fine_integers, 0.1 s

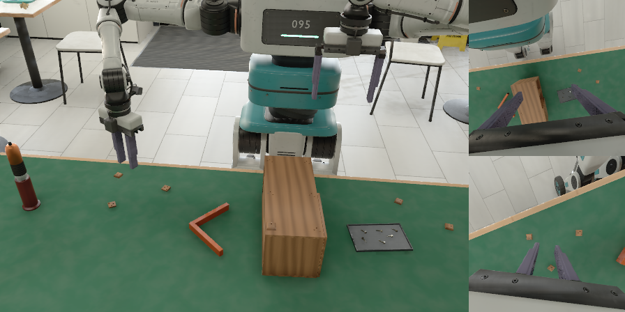R 298 -476 87, 0 0 -100, 50 87 0, 40. L 283 114 332, 0 0 -100, 0 100 0, 128. Base. Camera 1275 -68 813, -82 -8 -57, -10 99 1
29774,-47560,8661,8084,30358,68,4004,28295,11424,33208,-17,31410,-10,12800,0,0,0

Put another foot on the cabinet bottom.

27632,-50760,6801,6689,30688,78,4004,28280,11419,33177,-11,31413,3,12800,-16,0,0
